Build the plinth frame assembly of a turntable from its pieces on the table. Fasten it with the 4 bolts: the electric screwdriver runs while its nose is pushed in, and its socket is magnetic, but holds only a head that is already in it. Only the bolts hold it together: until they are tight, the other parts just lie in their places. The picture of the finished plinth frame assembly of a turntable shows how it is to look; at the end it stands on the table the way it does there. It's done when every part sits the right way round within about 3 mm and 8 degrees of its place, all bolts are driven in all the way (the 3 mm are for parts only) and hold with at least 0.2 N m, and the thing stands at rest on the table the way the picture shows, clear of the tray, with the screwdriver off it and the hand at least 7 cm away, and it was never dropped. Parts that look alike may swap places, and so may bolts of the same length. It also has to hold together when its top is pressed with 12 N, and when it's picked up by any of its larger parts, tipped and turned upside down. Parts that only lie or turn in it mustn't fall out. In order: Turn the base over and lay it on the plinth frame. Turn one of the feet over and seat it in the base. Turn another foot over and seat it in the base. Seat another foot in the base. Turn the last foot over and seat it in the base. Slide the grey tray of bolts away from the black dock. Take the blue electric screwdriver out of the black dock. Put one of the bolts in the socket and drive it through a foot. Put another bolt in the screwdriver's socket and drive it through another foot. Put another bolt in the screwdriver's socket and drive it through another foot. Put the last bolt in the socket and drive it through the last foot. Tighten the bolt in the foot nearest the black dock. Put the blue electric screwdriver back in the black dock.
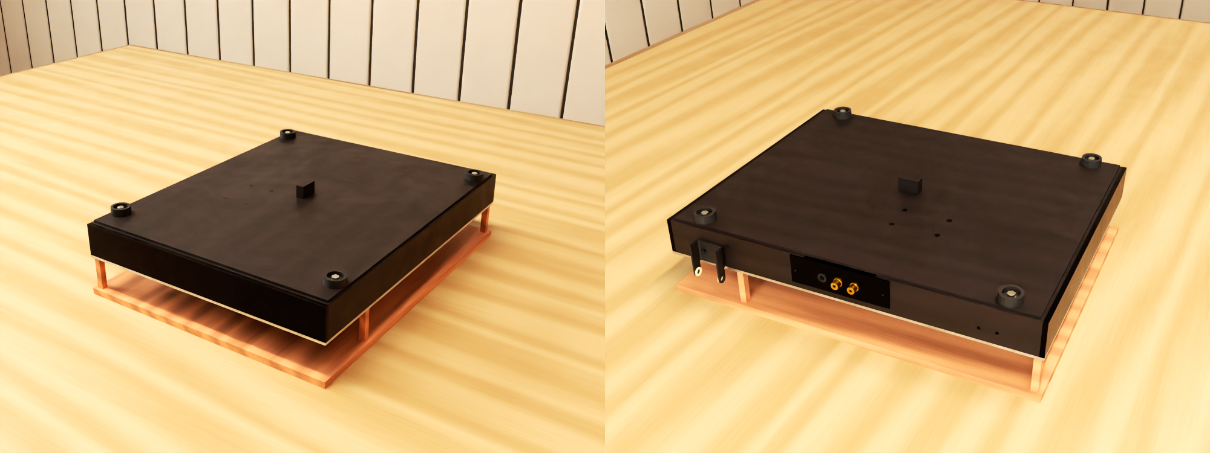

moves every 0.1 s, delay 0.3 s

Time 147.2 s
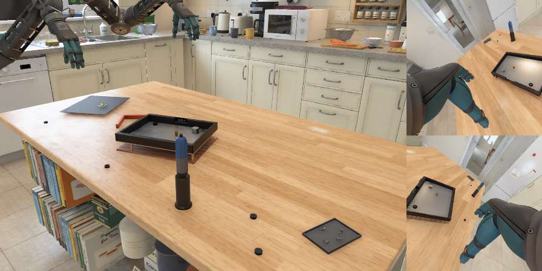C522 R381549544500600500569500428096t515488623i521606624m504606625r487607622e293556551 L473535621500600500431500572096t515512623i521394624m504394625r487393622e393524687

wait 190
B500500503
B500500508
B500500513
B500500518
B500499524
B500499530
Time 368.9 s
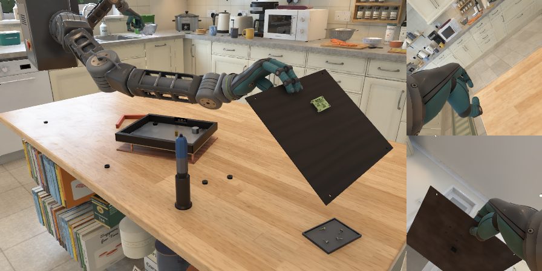C522 R544545425568531434528405484000t516545622i520556625m504555625r487554623e423548501 L399543749500600500426500433015t517475607i517432607m506457574r490459566e308547746

R501537500e500539497 L500537499e501537502
R501537499e499540495 L500538499e501538504
R501536499e498541493 L500537500e502538506
R501533499e497542491 L500534500e502536508
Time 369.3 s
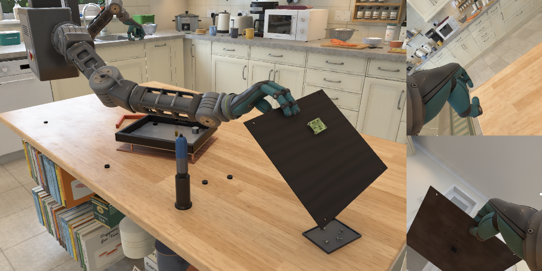C522 R543558425568531434528405483000t516545622i520556625m504555625r487554623e423560502 L399557749500600500426500433015t517475607i517432607m506457574r490459566e308560745

R502531499e497540490 L500530500e503533509
R502525499499501499500e496536488 L500526500e503528511
R503520499e496532487 L500521500e503523512
R503513498e496526487 L500514500e503517512
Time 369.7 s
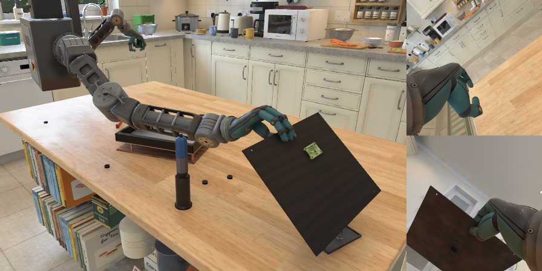C522 R543572426568532434528406483000t516545622i520556625m504555625r487554623e424573504 L399571749500600500426500433015t517475607i517432607m506457574r490459566e308574744

R502507498e496519488 L499507500e502510511
R502502499e496512489 Le502504509
L500500500
hold
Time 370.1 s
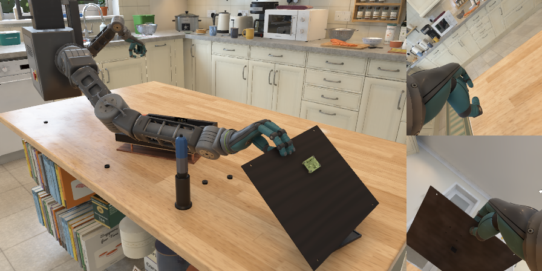C522 R543580425568531434528405484000t516545622i520556625m504555625r487554623e424582503 L399579749500600500426500433015t517475607i517432607m506457574r490459566e308583744

hold
hold
hold
hold
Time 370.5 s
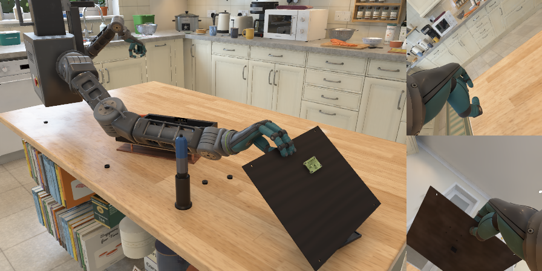C522 R544580425568531433527405484000t516545622i520556625m504555625r487554623e424584501 L399579749500600500426500433015t517475607i517432607m506457574r490459566e309584746

hold
hold
hold
hold
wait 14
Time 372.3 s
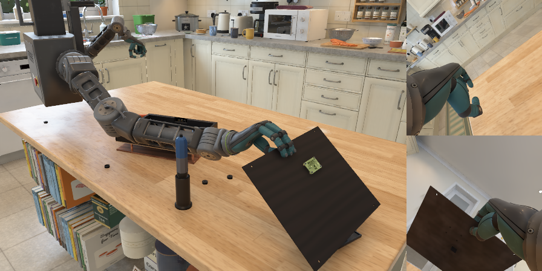C522 R544580425568531433527405484000t516545622i520555625m504555625r487554623e424584501 L399579749500600500426500433015t517475607i517432607m506457574r490459566e308584746

hold
hold
hold
hold
hold
hold
hold
hold
hold
hold
hold
hold
hold
Rt499522488
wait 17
R500501500
R500502500
R500505500
R499507500
R499510500
R500511500499499500500
R500513500
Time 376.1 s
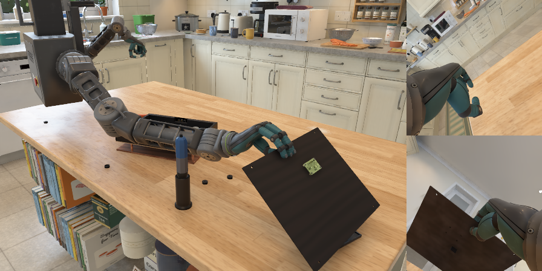C522 R544581425568531433527405484000t516545622i520555625m504555625r487554623e424584501 L399579749500600500426500433015t517475607i517432607m506457574r490459566e308584746

R500513499
R500513499
R500510500
R501508501
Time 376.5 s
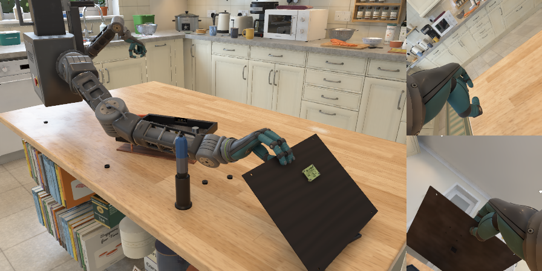C522 R543585425568531434528405485000t516545622i520555625m504555625r487554623e424585502 L399579749500600500426500433015t517475607i517432607m506457574r490459566e308584746

R501508500t498522489
R500508500
R500508500500500501500
R500508501
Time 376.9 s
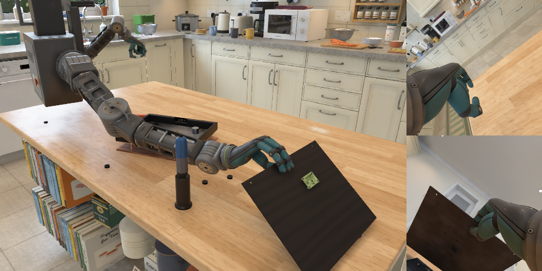C522 R543590425568531434528405485000t516545622i520555625m504555625r487554623e426585503 L399579749500600500426500433015t517475607i517432607m506457574r490459566e308584746

R500507500501500501500
R499508501502500502500
R499509501503500503500
R499510501503500503500t499523488
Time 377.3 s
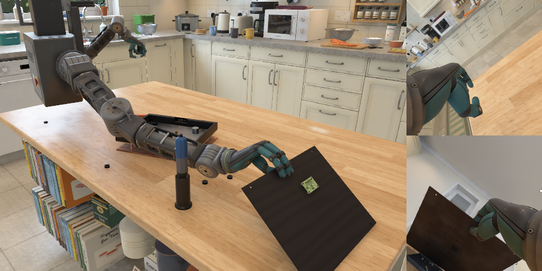C522 R544594425568531434528405485000t515545622i520555625m504555625r487554623e427586505 L399579749500600500426500433015t517475607i517432607m506457574r490459566e308584746

R499510501504500504500
R499510501504500504500
R499509501504500504500
R499510501504500504500
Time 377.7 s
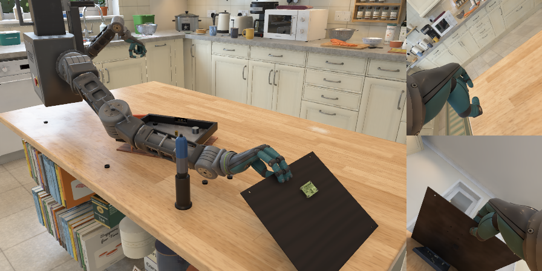C522 R543597426567536435532407482000t515545622i520555625m504555625r487554623e426587504 L399579749500600500426500433015t517475607i517432607m506457574r490459566e308584746

R499510501505500504500m500495498
R499511501505500504500
R499510501504500504500r501498500
R499510501504500504500
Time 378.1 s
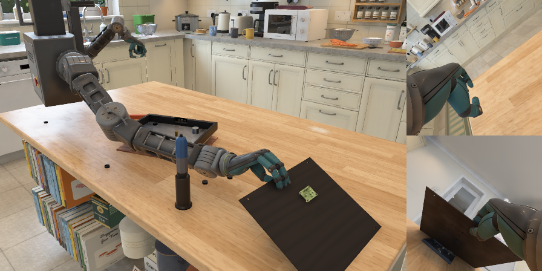C522 R543602426565543437537410476000t515544622i520555625m504555625r487554623e423589503 L399579749500600500426500433015t517475607i517432607m506457574r490459566e308584746

R500510501505500504500t500524487
R500510501505500504500r500499500
R499510501504500504500t500525487
R499510501504500505500m500496498r500501500
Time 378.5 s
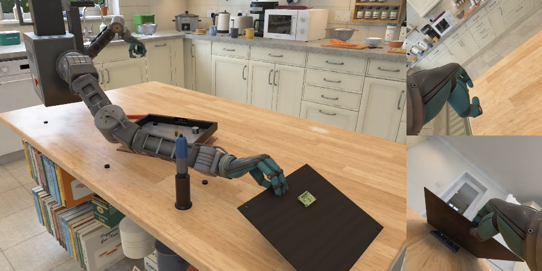C522 R542606427562550440541414471000t515544623i520555625m504555625r487554624e422591504 L399579749500600500426500433015t517475607i517432607m506457574r490459566e308584746

R499511501505500505500i499480490
R499509501505500504500
R499509500504500504500r500498499
R499507500503500503500t500526487i497482491m500497499r501493496
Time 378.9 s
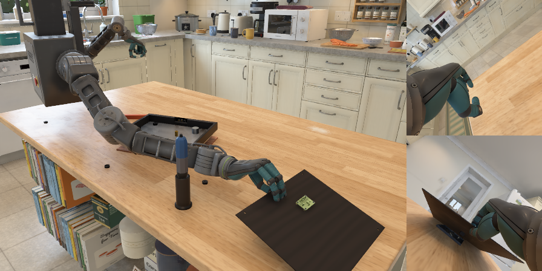C522 R541611427559557443546418466000t515542623i520554624m504554625r487554624e422593504 L399579749500600500426500433015t517475607i517432607m506457574r490459566e308584746

R500506500502500503500i497482491m500496499r501494497
R501505500
Rr500498499
Ri496481491m501495498
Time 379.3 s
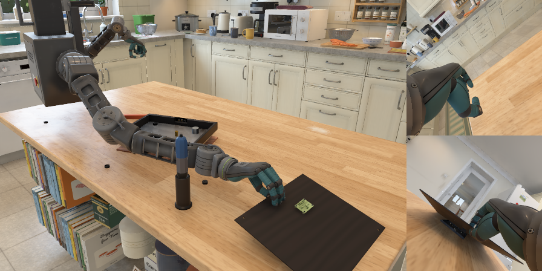C522 R541613428556562445549422462000t517541623i524554625m504555625r488553623e421592503 L399579749500600500426500433015t517475607i517432607m506457574r490459566e308584746

hold
R500502499t500527486
R500502500502499502500
Ri495480490
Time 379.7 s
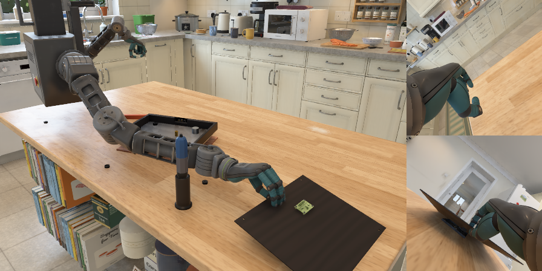C522 R541614428556563445550422462000t516541623i523555625m504556626r487553622e421592503 L399579749500600500426500433015t517475607i517432607m506457574r490459566e308584746

Rr500498500
Rr500499500
Rm500494497r500498499
R500502499t501527486r501497499
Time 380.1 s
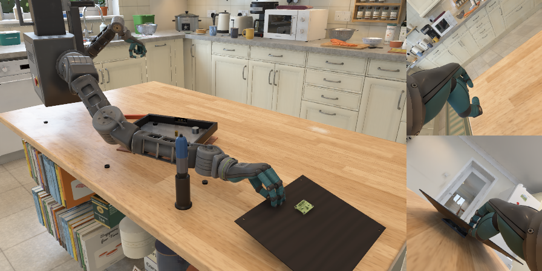C522 R541614428556563446550423461000t517541623i524555625m504556626r487553622e421592503 L399579749500600500426500433015t517475607i517432607m506457574r490459566e308584746

hold
Rm501493497r500498500
hold
hold
Rt502528486r500499500
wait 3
Rr501500500
hold
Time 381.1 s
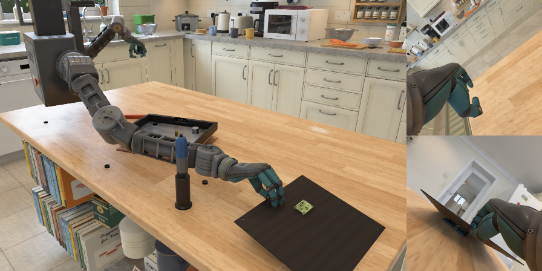C522 R541614428556563446550423461000t515542623i520555625m504556626r487554623e421592503 L399579749500600500426500433015t517475607i517432607m506457574r490459566e308584746

Rt503528486r500499500
Rr500498499
hold
Rr500499500
hold
Rt503528485
Rr500500499
Rr500501500
Rr500499500
Rr501497499
Rr501498499
Rr500499500
hold
hold
Rr500500499
Rt504529485r500501500
Rm500492496r500499500
Rr501497499
Rr500498499
Rr500499500
hold
hold
Rr500501500
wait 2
Rt504527486i499482492m501494498r501493496
Rr501492496
Rt504528485i500481491m501493497r501495498
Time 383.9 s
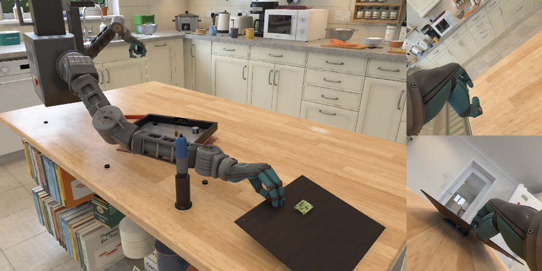C522 R541614428556563447550423461000t515542623i520555625m504556625r487554623e421592503 L399579749500600500426500433015t517475607i517432607m506457574r490459566e308584746

Rr501498500
hold
Ri503482492
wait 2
Ri493480491r500499500
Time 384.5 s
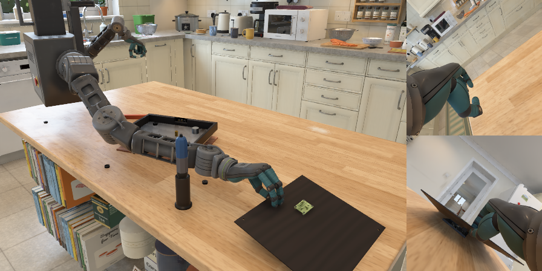C522 R541614428556563446551423462000t515542623i516555624m504556626r487553623e421592503 L399579749500600500426500433015t517475607i517432607m506457574r490459566e308584746

Rm500495498
Ri492480490
Rt501529485r500500499
R500502499501500501500
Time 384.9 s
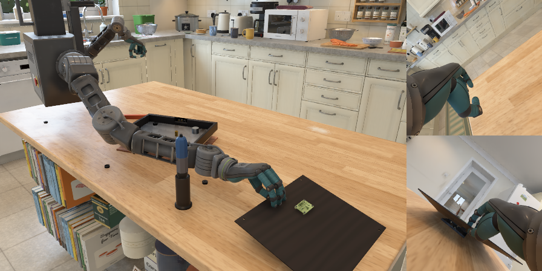C522 R541614428556563446550423461000t519541623i527555625m504555625r487553623e421592503 L399579749500600500426500433015t517475607i517432607m506457574r490459566e308584746

Rr500499500
Rm501493497r500498500
hold
Rr500499500
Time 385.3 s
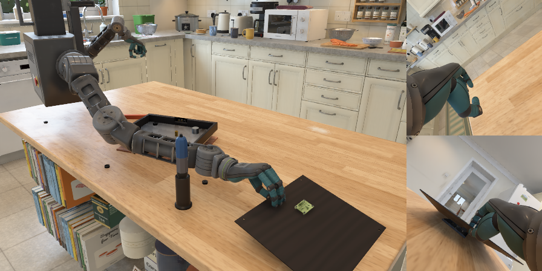C522 R541614428556563446550423461000t517541623i523555625m504556625r487554623e421592503 L399579749500600500426500433015t517475607i517432607m506457574r490459566e308584746

Rr501500500
hold
hold
Rr500499499
hold
Rr500498499
hold
Rr500499500
Rt503530484
hold
Rm500492496
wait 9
Rr500500501
hold
Rr500501500
Rr499502500
hold
Rt503528485i497481491m501494497r501492496
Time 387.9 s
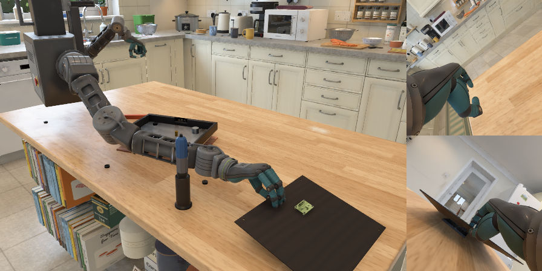C522 R541614428556563446550423461000t516541623i523555625m504556625r487555624e421592503 L399579749500600500426500433015t517475607i517432607m506457574r490459566e308584746

hold
Rt503529485m501493497r501496498
R500502500r501498500
hold
R501504500
R501506500r500498499
R502507500r500499499
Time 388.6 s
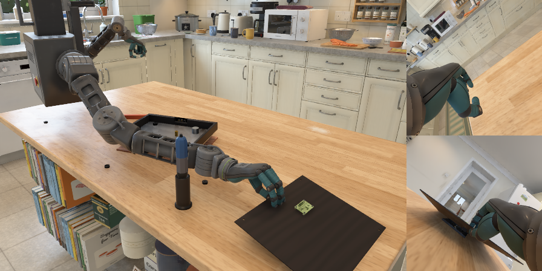C522 R541614428556563446550423461000t516541623i521555625m505556625r487553623e421592503 L399579749500600500426500433015t517475607i517432607m506457574r490459566e308584746

R502508500
R501508499r500498500
R501509499t504529485
R501509499m500492496
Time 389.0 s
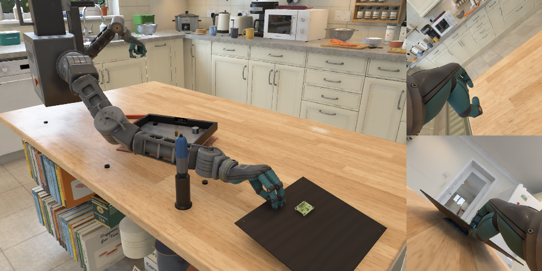C522 R541616428556563446550422461000t516541623i521555625m505556625r487553623e422592504 L399579749500600500426500433015t517475607i517432607m506457574r490459566e308584746

R501510500r500501500
R500510500m500491496
R500509499
R501508498r501498499
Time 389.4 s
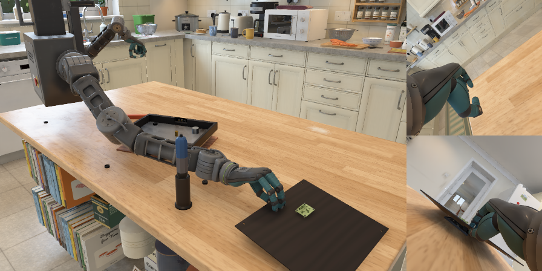C522 R542618428556562446550422462000t517541623i521556625m505557625r487553623e423593506 L399579749500600500426500433015t517475607i517432607m506457574r490459566e308584746

R501508498r501497499
hold
hold
Rr500498500
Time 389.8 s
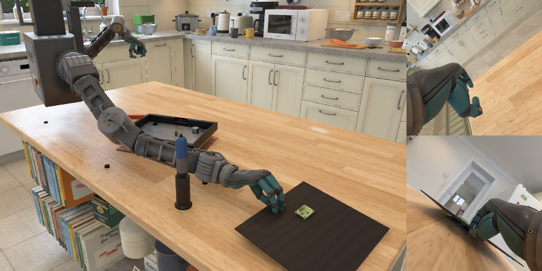C522 R542619428556562446549422462001t517541623i521556625m505557625r487554623e424594506 L399579749500600500426500433015t517475607i517432607m506457574r490459566e308584746

Rt503530484r500499500
hold
Rr500501500
hold
Rr500499500
Rr500498499
hold
R499505499r500499500
R498505500r500499500
R497506501
R496506503r501500500
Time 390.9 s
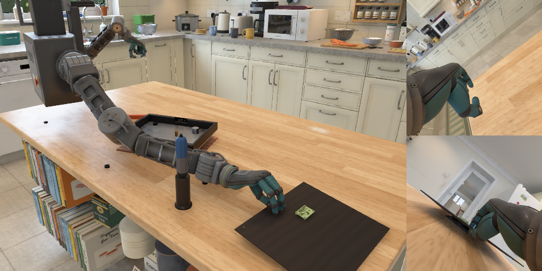C522 R542619428557562446549422462001t517541623i521556625m505557625r487554623e424594507 L399579749500600500426500433015t517475607i517432607m506457574r490459566e308584746

R496506504r501500500
R496506504
R496506505r500499499
R495506505
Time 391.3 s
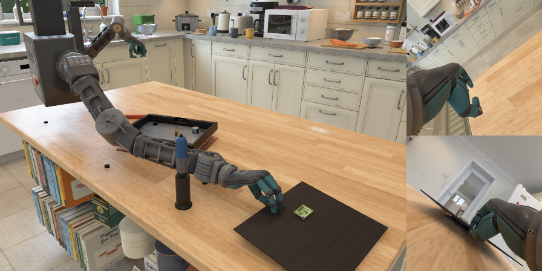C522 R541619429556562445549422462001t517541623i521556625m505557625r487554624e422595505 L399579749500600500426500433015t517475607i517432607m506457574r490459566e308584746

R494505506r500498499
R494505506
R493506506r500499500
R494506506t502530484i498479490m500489495
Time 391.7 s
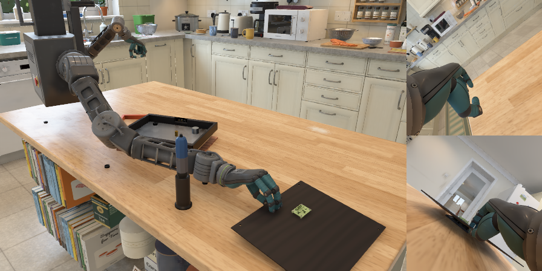C522 R540619430556562445549422462001t517541623i521557625m505558626r487555623e419597504 L399579749500600500426500433015t517475607i517432607m506457574r490459566e308584746

R494506506
R495505506
R496505506i496477489
hold
